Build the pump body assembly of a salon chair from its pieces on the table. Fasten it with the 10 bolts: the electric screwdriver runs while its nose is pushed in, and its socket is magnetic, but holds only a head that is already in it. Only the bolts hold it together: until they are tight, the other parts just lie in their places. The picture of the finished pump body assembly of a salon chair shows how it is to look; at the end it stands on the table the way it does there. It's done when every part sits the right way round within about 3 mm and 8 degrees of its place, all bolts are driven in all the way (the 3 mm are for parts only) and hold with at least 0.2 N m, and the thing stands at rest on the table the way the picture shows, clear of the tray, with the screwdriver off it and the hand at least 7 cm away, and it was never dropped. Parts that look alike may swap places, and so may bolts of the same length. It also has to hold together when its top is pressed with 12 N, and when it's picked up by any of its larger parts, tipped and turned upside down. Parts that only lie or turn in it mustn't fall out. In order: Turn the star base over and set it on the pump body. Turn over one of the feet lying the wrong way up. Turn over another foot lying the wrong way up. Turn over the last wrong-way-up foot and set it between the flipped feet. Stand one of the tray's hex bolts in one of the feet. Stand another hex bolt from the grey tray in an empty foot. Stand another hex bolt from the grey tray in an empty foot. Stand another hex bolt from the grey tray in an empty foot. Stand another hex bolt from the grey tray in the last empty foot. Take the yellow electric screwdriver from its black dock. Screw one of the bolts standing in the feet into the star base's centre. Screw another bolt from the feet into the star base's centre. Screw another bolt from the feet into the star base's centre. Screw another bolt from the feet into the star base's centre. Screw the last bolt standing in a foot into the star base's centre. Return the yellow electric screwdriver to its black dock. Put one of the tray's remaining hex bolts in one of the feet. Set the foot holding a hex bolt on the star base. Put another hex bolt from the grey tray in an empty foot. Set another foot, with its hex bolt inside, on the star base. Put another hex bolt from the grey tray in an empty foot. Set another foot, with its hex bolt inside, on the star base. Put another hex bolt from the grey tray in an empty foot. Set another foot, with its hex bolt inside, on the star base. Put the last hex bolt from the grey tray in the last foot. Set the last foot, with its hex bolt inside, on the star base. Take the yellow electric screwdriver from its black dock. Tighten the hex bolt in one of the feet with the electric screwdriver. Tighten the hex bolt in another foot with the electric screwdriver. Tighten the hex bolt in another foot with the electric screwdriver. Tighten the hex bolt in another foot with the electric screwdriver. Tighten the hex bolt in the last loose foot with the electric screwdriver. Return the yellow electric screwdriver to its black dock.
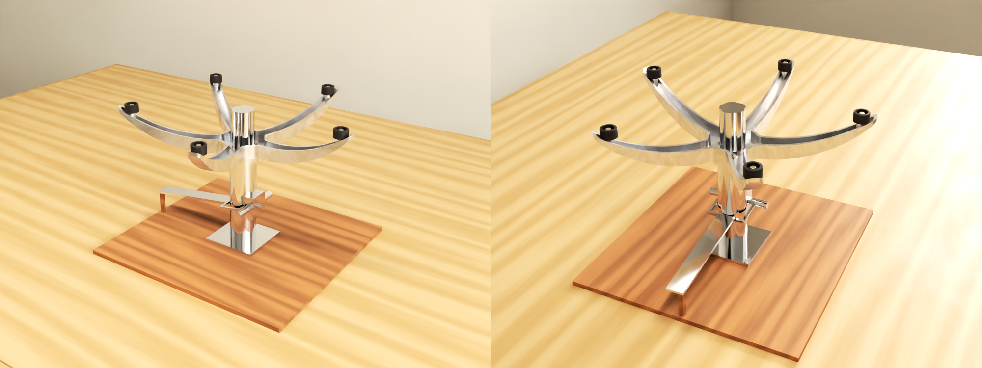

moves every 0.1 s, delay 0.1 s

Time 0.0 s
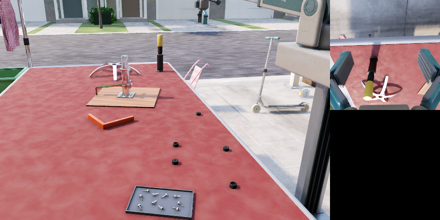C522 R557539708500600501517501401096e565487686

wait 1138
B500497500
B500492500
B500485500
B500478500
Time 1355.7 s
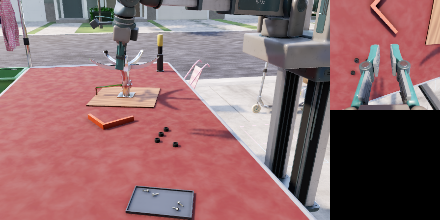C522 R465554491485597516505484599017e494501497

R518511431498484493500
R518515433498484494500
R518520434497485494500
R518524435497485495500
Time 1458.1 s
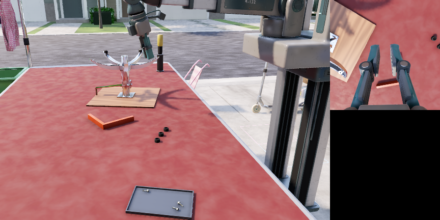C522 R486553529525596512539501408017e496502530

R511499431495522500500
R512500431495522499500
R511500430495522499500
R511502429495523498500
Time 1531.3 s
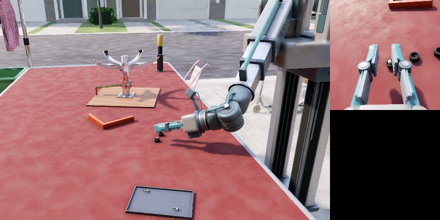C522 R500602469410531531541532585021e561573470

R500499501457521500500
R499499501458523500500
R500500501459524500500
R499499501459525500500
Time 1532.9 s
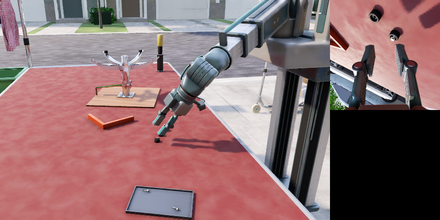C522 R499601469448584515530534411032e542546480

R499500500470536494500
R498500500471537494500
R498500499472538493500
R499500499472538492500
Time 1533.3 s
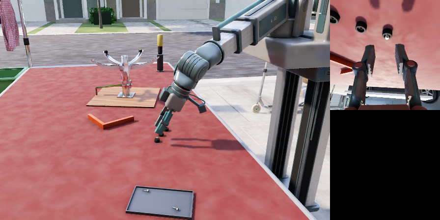C522 R498600469457590506497505400032e538544483

R499500500473538491500
R499500500474538491500
R498500500475539490500
R498500499475539489500
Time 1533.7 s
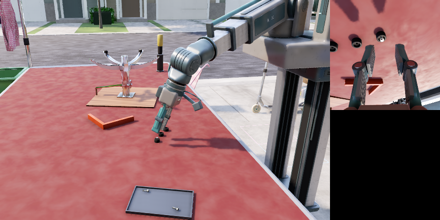C522 R497600469466594494456478413032e534542489

R498500499476540487500
R498500499476539487500
R498500499477539486500
R498501500478539485500
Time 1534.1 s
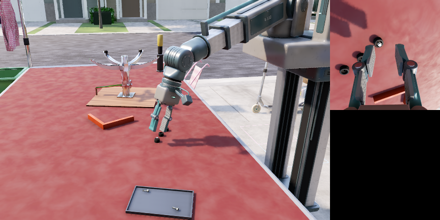C522 R497600469474595482421468448032e530542494

R497501500479539484500
R497501500479539483500
R498502500479539482500
R498503500480538482500
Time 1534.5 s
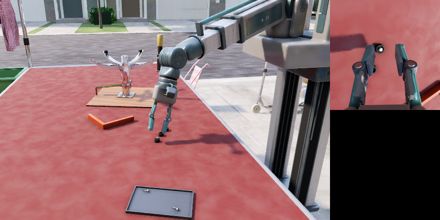C522 R495600469480593468402479499032e526543502

R498506500484531484500
R498509501489523487500
R499508500493513492500
R500505500
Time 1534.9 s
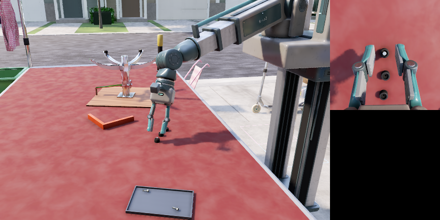C522 R495602470483590459405497532032e524545505

hold
R500500501500501500500
hold
R500500500
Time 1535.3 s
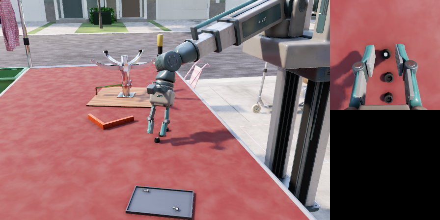C522 R495603470484589457407501537032e524547506

hold
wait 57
R500502500
R499507499
R499511499
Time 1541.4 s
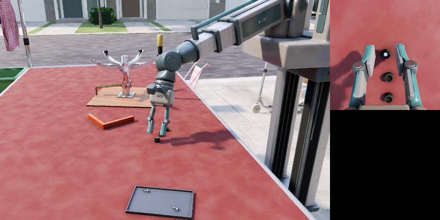C522 R495603470484589457407501538032e524547506

R499513499
R499512500
R499510500
R499507500
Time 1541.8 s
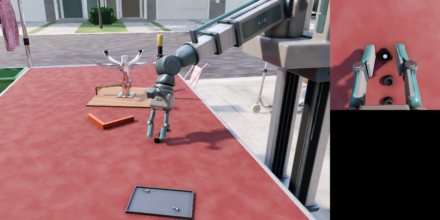C522 R494607469484589457407501538032e523550506

R500505500
hold
hold
hold
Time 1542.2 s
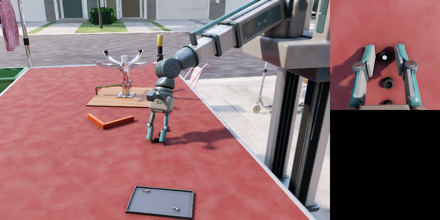C522 R494609469484589457407501538032e523552506

R500500500500500500481
hold
hold
hold
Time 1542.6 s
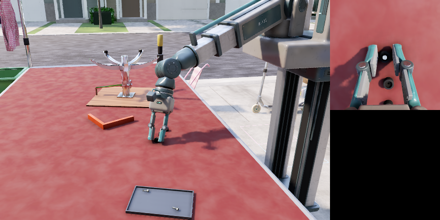C522 R494609469484589457407501538018e523552506

hold
hold
R500500500500500500495
hold
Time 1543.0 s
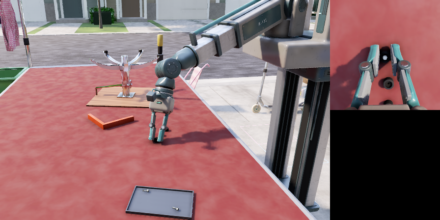C522 R494609469484589457407501538018e523552506

hold
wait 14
R500498500
R500494500
R499485502
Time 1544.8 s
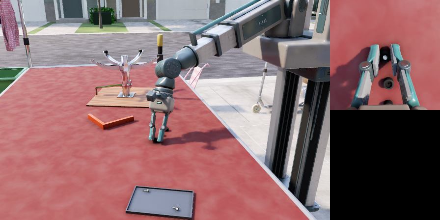C522 R494609469484589457407501538018e523552506

R497475505500501500500
R493463511500502500500
R489455517501504500500
R484448524501506500500
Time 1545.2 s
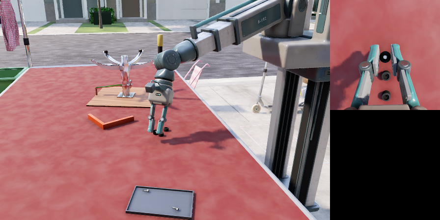C522 R493599472483589458408501539018e523543508

R481447530501507499500
R477449536501508499500
R474453541501509499500
R470459546502511500500
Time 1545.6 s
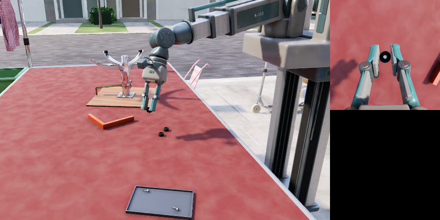C522 R487584481481590460411501545018e520532513

R468466550502512500500
R466472553501512500500
R465477556501512500500
R464480556501513500500
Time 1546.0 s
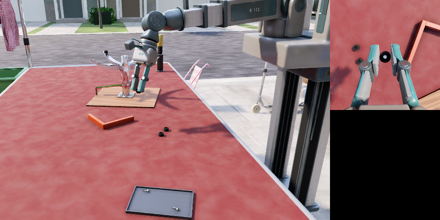C522 R477573496476590464417501556018e514522524

R463483556501513500500
R463485556501514500500
R463487557500514500500
R463487557500513501500
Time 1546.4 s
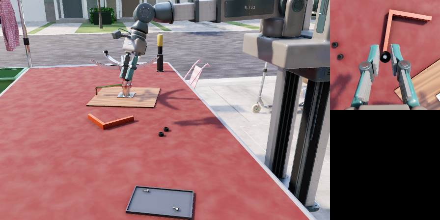C522 R463567516471590468428501569018e503516540

R462487557500513501500
R463487558500513501500
R463487558500512501500
R464487559500512501500
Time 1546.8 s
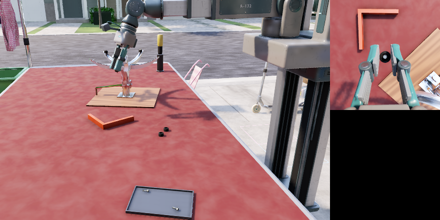C522 R453563532467590472437501577018e497513549

R464486558500511501500
R463487558500510501500
R463488556500509501500
R464490554499508501500
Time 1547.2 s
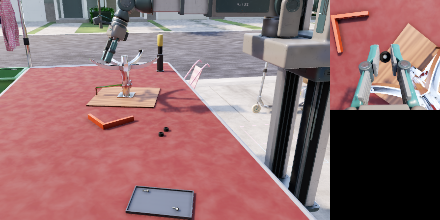C522 R440559552463590476447501585018e485509566

R467491549499507501500
R471493544500505501500
R476496537500504501500
R483501528
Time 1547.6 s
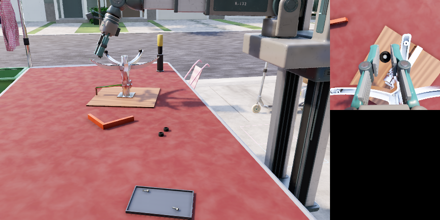C522 R430556567461589477453501588018e476507578

R489505519
R494505510
hold
hold
